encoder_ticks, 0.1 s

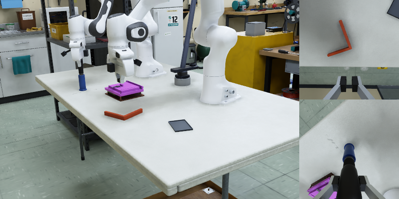R joints 1 8 9 137 -1 36 -138, 554 -279 165, -1 1 -100, -54 -84 0, 34. L joints -2 7 5 132 0 40 4, 580 331 191, 0 -1 -100, -1 100 -1, 10. Camera 1185 1633 555, -48 -82 -31, -86 51 -4
2054,2136,2147,3603,2037,2461,479,34,2030,2129,2100,3555,2044,2508,2088,10

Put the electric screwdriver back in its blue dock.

2054,2136,2147,3603,2037,2461,479,54,2030,2129,2100,3555,2044,2508,2088,10
